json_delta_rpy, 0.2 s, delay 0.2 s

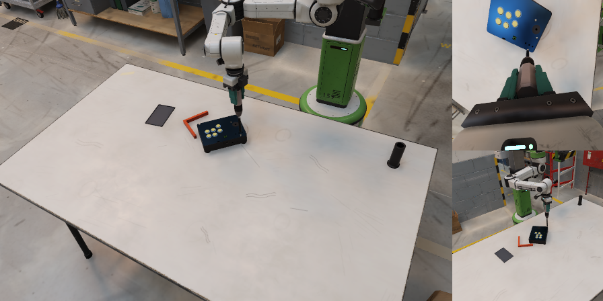R 701 -213 1021, 0 0 -100, -98 20 0, 33. Base. Camera 1655 349 1897, -57 -39 -73, -48 87 -9

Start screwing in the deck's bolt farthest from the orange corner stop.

{"arm": {"position": {"x": 0.0, "y": 1.2, "z": -3.4}, "grip": 0.00}}
